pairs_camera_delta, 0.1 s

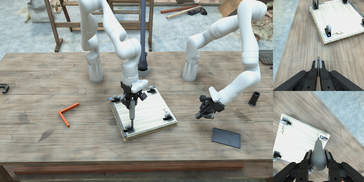R -23 61 1129, 3 74 67, -72 48 -50, 34. L 333 127 1211, -59 59 56, -3 -70 71, 1. Camera 1812, 0 -73 -69

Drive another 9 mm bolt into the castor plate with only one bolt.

R: position x=-1 y=+4 z=+4 rotation rx=-0.1 ry=-0.1 rz=+0.2 grip=-10 | L: position x=-23 y=+6 z=+14 rotation rx=-1.0 ry=-4.2 rz=+5.2 grip=-1
